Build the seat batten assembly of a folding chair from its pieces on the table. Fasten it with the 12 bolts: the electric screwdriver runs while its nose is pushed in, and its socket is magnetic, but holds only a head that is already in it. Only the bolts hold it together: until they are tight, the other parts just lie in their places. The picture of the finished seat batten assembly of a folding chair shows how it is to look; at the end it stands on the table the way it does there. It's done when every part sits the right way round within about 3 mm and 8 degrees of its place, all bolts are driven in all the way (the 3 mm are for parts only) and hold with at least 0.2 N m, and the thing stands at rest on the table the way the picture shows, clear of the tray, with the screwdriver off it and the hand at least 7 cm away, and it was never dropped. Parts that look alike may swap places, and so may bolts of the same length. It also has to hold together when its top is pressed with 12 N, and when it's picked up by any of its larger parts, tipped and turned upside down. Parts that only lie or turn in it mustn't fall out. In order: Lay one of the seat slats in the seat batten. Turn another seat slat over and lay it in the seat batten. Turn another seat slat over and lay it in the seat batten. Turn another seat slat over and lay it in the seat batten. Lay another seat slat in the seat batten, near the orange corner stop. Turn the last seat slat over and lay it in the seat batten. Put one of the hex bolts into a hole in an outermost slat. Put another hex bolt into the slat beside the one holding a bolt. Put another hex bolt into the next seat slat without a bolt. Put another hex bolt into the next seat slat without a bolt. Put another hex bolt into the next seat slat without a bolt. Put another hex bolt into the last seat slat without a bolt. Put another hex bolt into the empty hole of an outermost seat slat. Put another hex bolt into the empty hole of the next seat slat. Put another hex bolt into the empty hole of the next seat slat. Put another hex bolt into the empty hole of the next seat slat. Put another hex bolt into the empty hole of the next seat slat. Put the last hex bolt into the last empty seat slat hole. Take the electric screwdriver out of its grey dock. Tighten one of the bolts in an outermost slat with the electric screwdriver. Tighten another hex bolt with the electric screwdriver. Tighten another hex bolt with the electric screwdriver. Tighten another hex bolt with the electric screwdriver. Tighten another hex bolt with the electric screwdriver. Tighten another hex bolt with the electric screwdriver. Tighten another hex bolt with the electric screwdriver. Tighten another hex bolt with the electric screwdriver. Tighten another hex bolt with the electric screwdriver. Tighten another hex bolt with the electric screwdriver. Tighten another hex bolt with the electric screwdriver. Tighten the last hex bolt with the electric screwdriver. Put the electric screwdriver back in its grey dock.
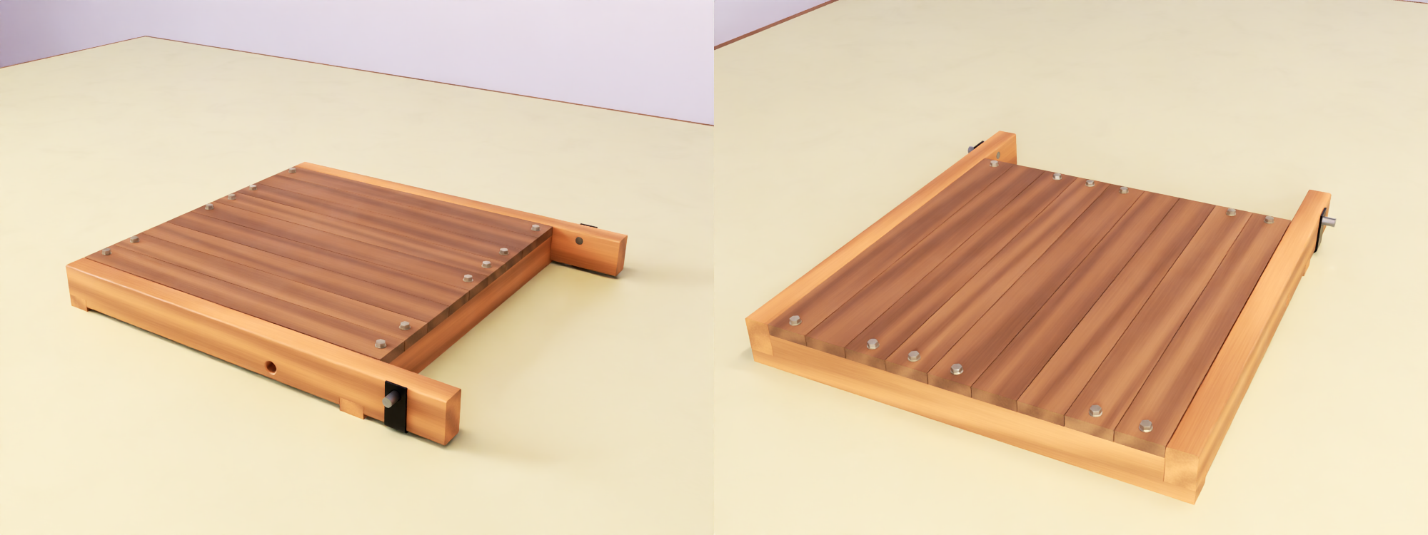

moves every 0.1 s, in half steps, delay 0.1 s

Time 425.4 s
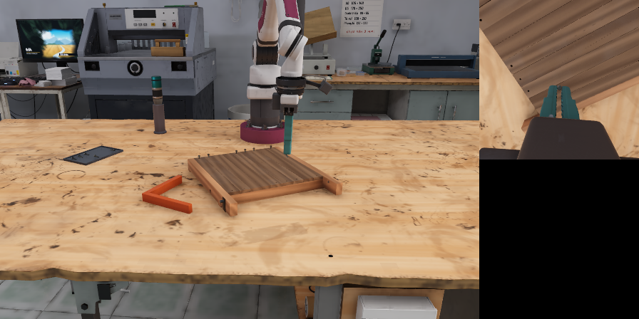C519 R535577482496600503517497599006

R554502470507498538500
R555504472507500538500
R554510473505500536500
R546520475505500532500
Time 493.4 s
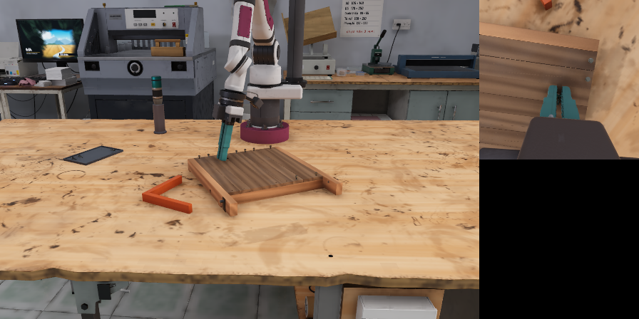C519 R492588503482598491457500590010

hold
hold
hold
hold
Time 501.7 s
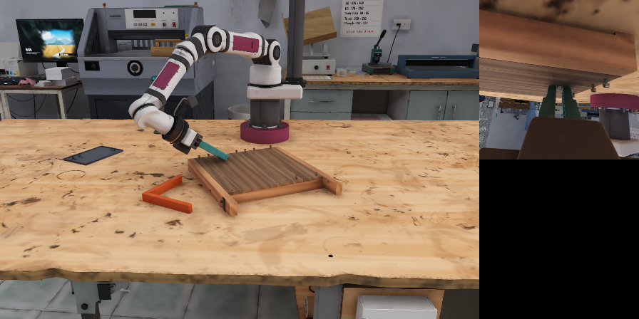C519 R494588504571557541450500587009

hold
hold
hold
hold
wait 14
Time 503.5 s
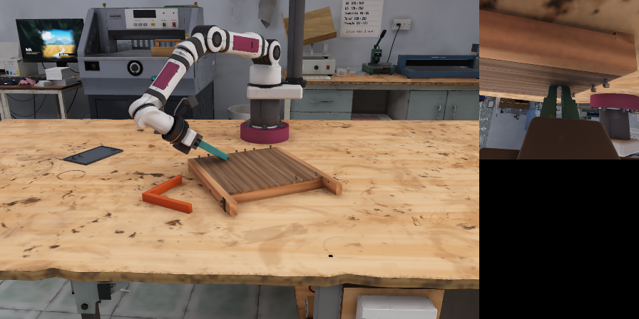C519 R494588504571557541450500587006

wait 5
R500496500
R500478500
R504460495498500504500
R516452484493500516500
R527458475488500526500
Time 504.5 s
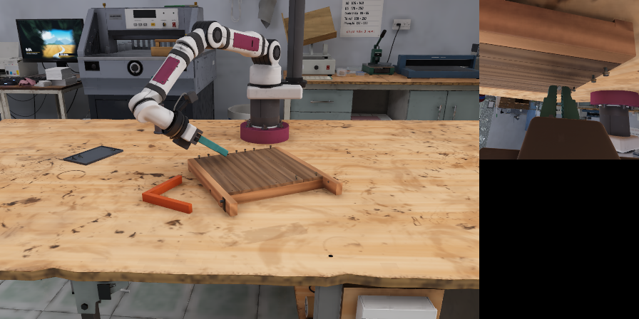C519 R495583504571558541450500587006

R534474468484500531500
R537488464483500534500
R536496462483500534500
R536500462481500535500
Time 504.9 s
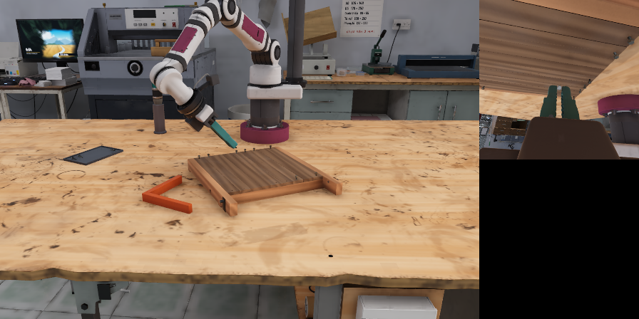C519 R501578498556576534450498587006

R537500464481498535500
R537500464481498535500
R536500462481500535500
R536500462481500535500
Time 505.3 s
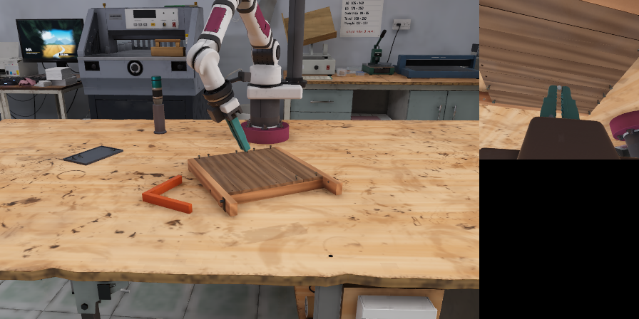C519 R509578490534591523450497587006

R537500464481500535500
R537500464483498534500
R537500464483498534500
R536500462481498535500
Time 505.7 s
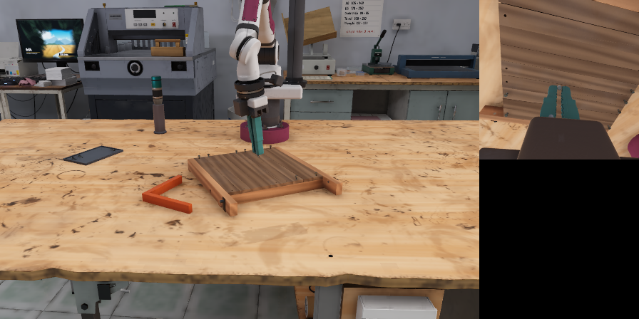C519 R516578482509599511450495587006

R537500464480500533500
R537500464480500533500
R538500463481498535500
R537502464481498535500
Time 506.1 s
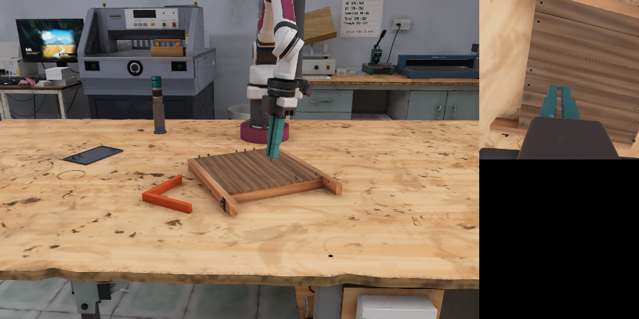C519 R524578475484599497451494587006

R535510465482498532500
R531520470484498528500
R520530479488498519500
R508532490493500509500
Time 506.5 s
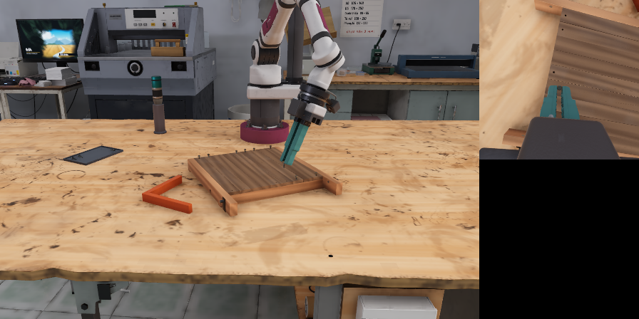C519 R532579468462591485451493587006

R502520496
R502508499
hold
hold
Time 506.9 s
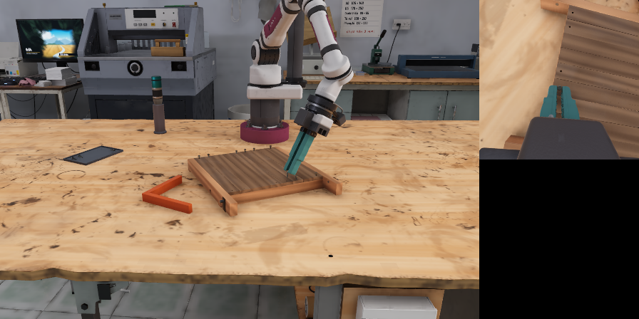C519 R533584466458589483451494587006

hold
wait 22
R500502500
R500506500
R499508498
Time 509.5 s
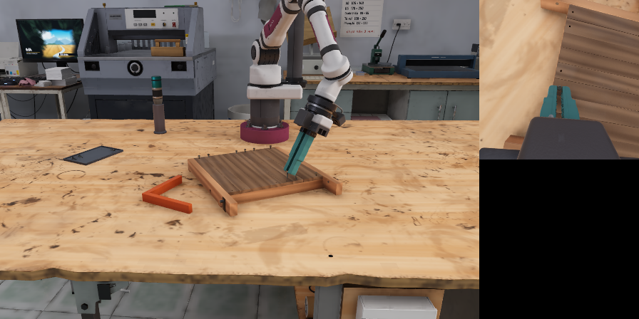C519 R533584466458589483451494587006

R499508498
hold
R500504500
R497504499
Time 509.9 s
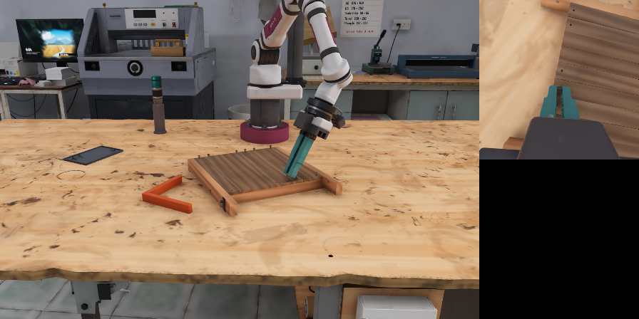C519 R533585466458589483451494587006

hold
R497502499
R499502498
R499502498
R500504500
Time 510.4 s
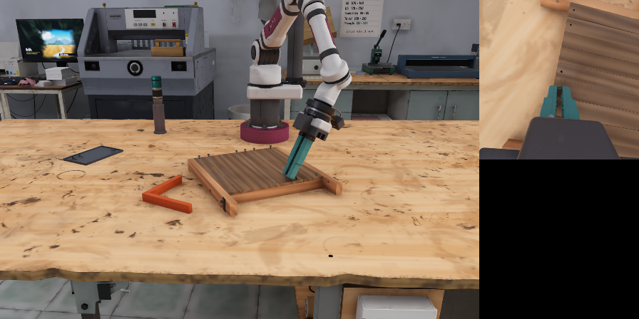C519 R532586466458589483451494587006

R500502500
hold
hold
hold
hold
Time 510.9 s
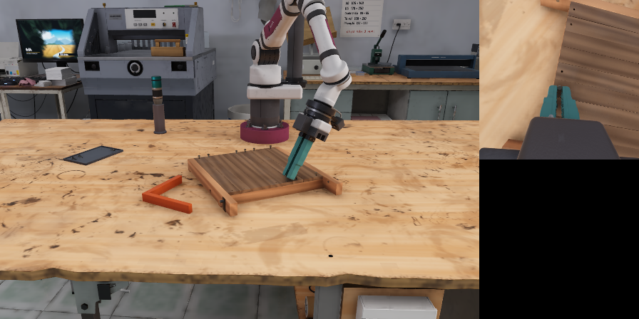C519 R532587466458589483451494587006

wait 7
R500502500
R500504500
R500506500
R500506500
R500504500
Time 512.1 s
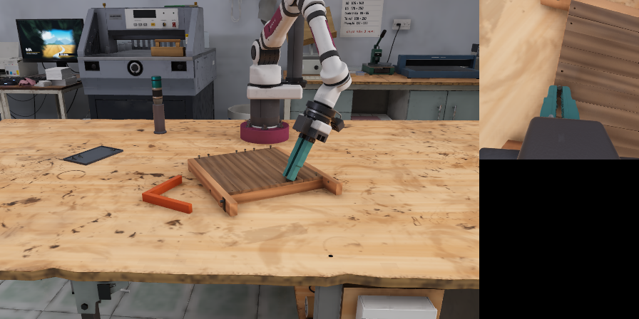C519 R532587466458589483451494587006

hold
hold
hold
hold
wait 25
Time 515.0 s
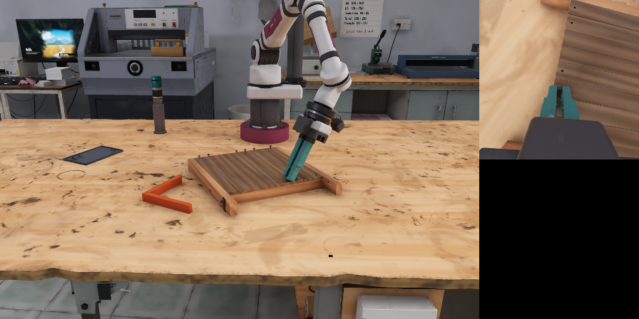C519 R532588466458589483451494587006

hold
hold
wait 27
R500502500500500500506
R500500500
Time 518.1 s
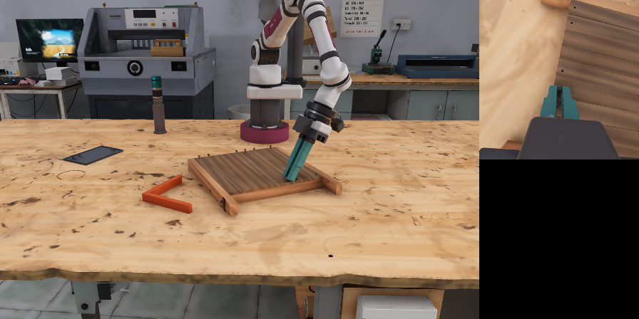C519 R532588466458589483451494587006

R500490500
R497472499502498499500
R485464509502494496500
R462474525507484489500
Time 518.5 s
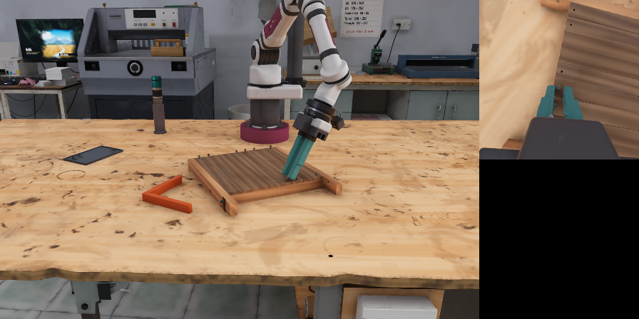C519 R532585466459589483451494587012

R443486537511474484500
R434496542513470483500
R434500542513470483500
R436500541514472485500
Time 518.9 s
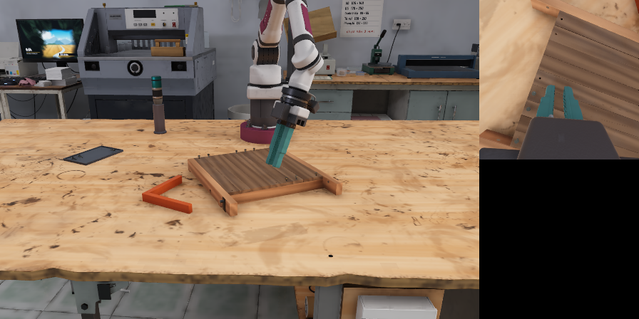C519 R522581472471594483437494577012

R438500540515472486500
R439500539516474488500
R439502539516474488500
R439502539517472490500
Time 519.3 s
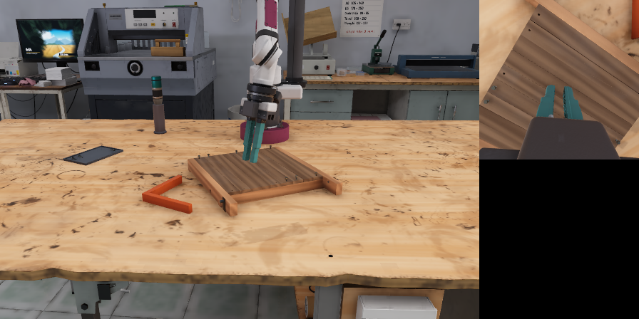C519 R508582481485598488422495562012

R439502541520470490500
R434500542520470490500
R432502543520470490500
R432502543521468492500
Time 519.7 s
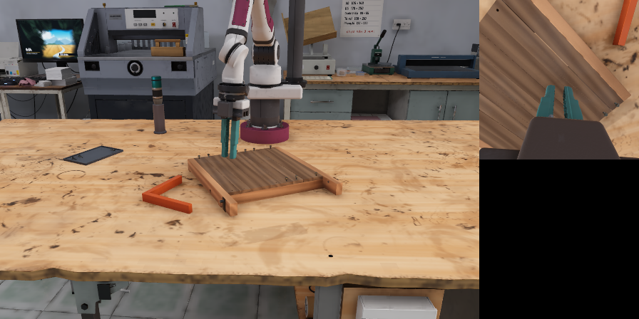C519 R495582489495600498410496544012

R432502546523468496500
R432502546523468496500
R431502544524468497500
R431500544525468499500
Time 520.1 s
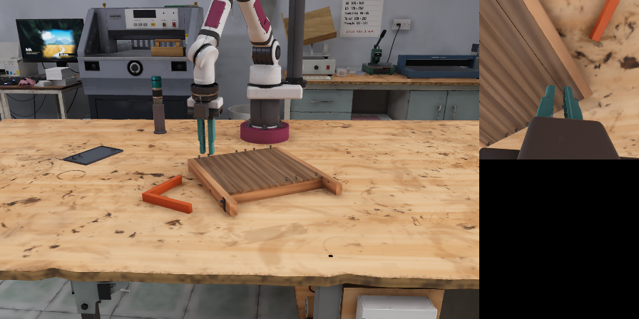C519 R481582498500599512402497521012

R431502544525468499500
R432502543523468500500
R431502544523468503500
R431500544524468504500
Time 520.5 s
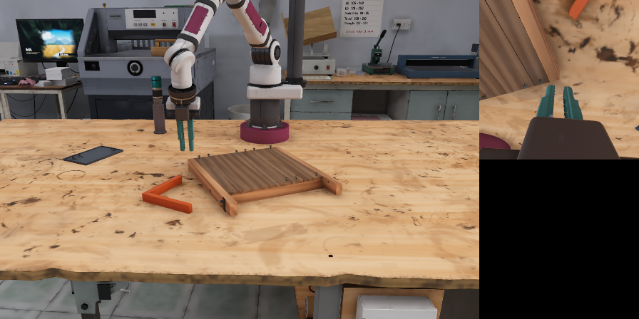C519 R467583507498596528400498498012

R431500544525468506500
R432500543523468507500
R432502543524468509500
R432502543524468509500
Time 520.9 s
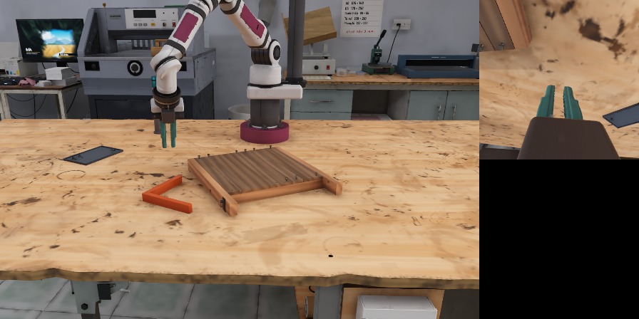C519 R453583516488590541403499475012

R430500542522468510500
R430500542522466513500
R431500541522466513500
R431500541520468514500
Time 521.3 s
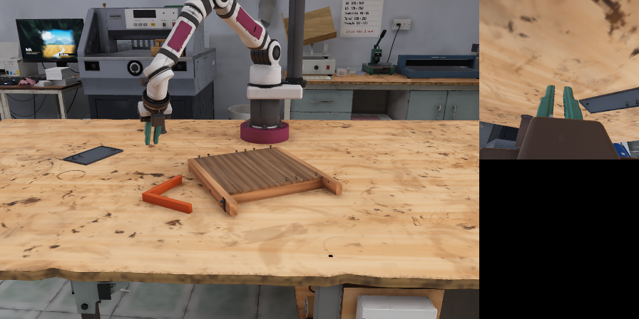C519 R439583526473582550411499454012

R431500541519468516500
R431500541519466516500
R431500541517466517500
R431500541517466517500
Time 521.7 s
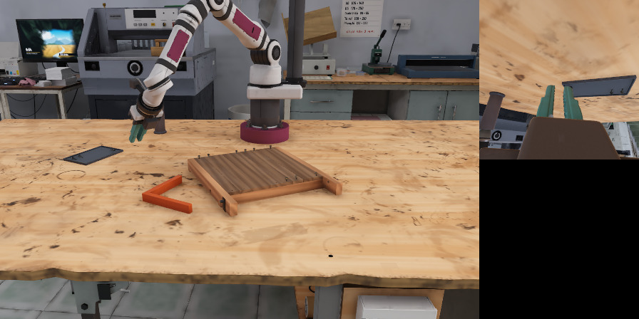C519 R425584535455572552424500435012

R434506537516468519500
R436518536513472518500
R446530530508478514500
R466536518504486507500
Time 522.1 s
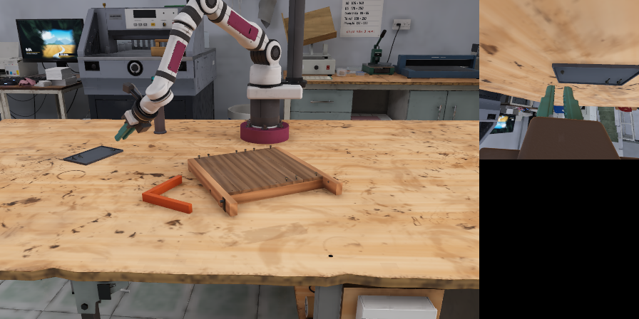C519 R411586544436560548440500420012

R484530508
hold
R499504498
hold
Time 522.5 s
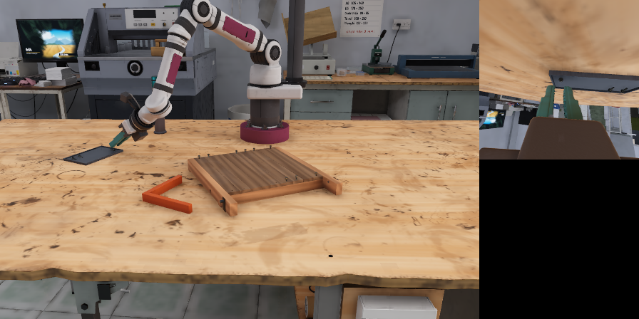C519 R407591547432558545444500417012

R499500498
hold
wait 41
R497506502501496502500
R491512505501492502500
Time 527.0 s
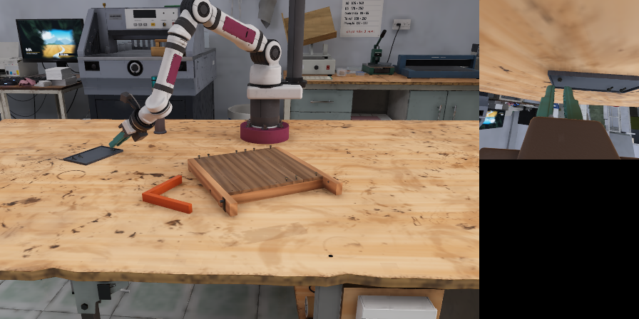C519 R406592546432557545445500416012

R491512505500496500500
R495508503500504500500
R497504499500514500500
R498500497500522500500
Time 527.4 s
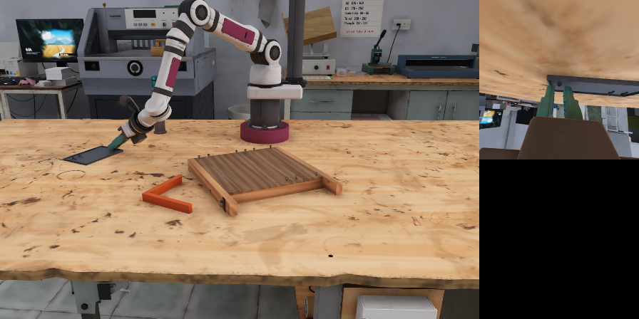C519 R405594547431557545445500416012

R497500495500524500500
R498500497500522500500
R499502498500514500500
R499504498500506500500
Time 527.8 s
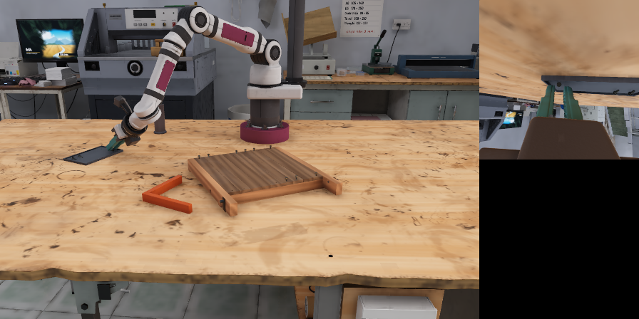C519 R404594547440557556432500426012

R500508500
R500508500
hold
R500502500500500500497
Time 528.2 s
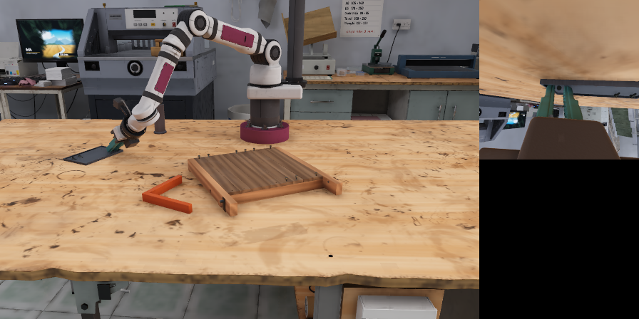C519 R404595546440557557431500427012

hold
R500502500499500498497
hold
R500502500500500500497
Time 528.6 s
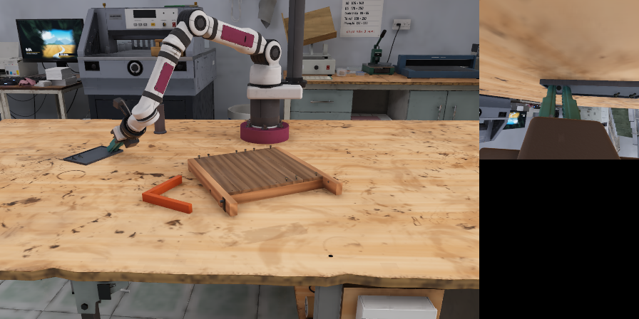C519 R404595546441557557431500428009

hold
hold
hold
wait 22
R501486502
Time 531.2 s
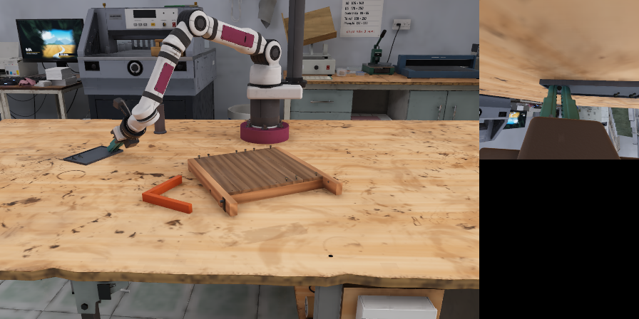C519 R404595546440557557431500428006

R503468501499500498500
R518452487494500494500
R541448471491502489500
R562460456486502485500
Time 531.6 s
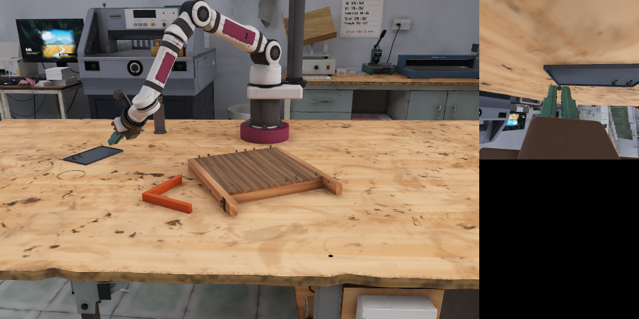C519 R407588545442560555431500427006

R576482448483502480500
R583494443482500478500
R586496441481500476500
R586496441479502477500
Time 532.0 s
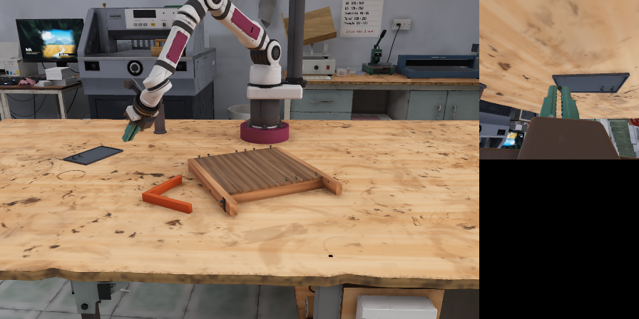C519 R423584534450573547431500427006

R585496440479502477500
R585496440480502475500
R586496441480502475500
R586496441481502476500
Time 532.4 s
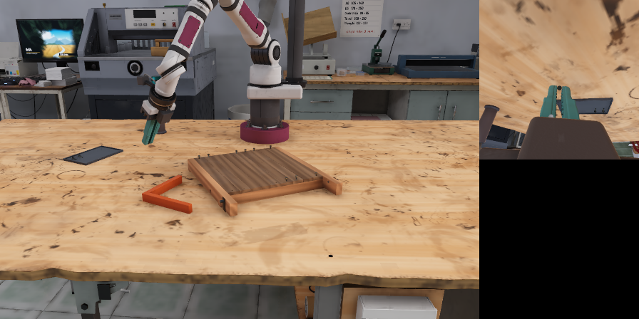C519 R441582521463586536431501428006

R585496440481500476500
R586498441480500475500
R586496441478502476500
R585496440478502476500
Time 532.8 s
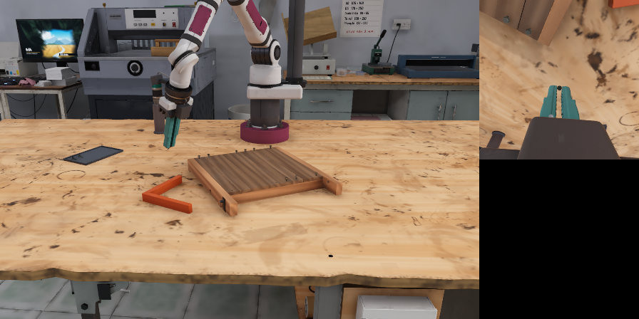C519 R459581509478594524431502428006

R585496440480502475500
R588496440480502475500
R588496440478500476500
R585496440479500477500
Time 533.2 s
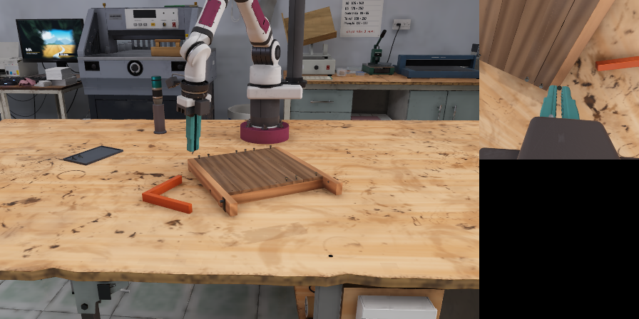C519 R476580497493599510430503428006

R585496440479502477500
R586496441480502475500
R586496441480502475500
R587496439478502476500
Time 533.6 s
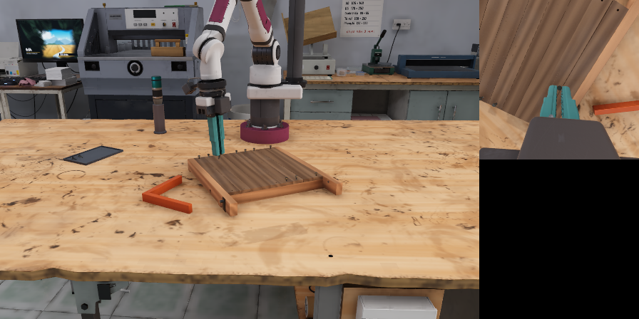C519 R494579484509600497430504428006

R587496439478500476500
R586494441478500476500
R586494441478502476500
R580502443479502477500
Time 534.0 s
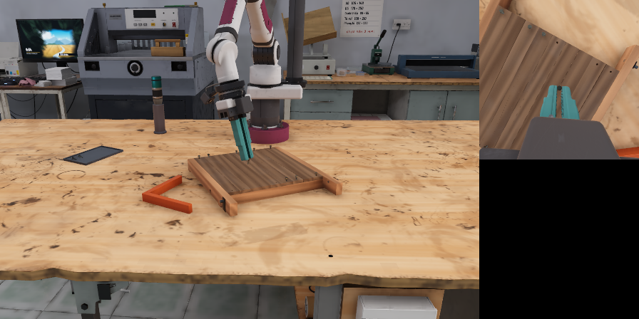C519 R512578472524595483431505428006

R571514448483502480500
R549524466487500487500
R523532484493500492500
R507524496
